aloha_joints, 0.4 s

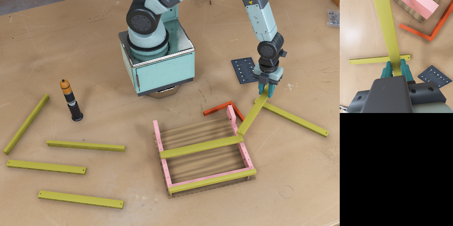R joints -59 45 -10 110 12 21 94, 310 335 121, 10 4 -99, -79 -60 -10, 26. Camera 1105 -281 1219, -60 17 -78, 33 94 -5
[-1.032, 0.777, -0.182, 1.915, 0.204, 0.373, 1.636, 0.28]

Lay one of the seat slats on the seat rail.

[-0.899, 0.740, -0.233, 2.037, 0.281, 0.266, 1.666, 0.00]
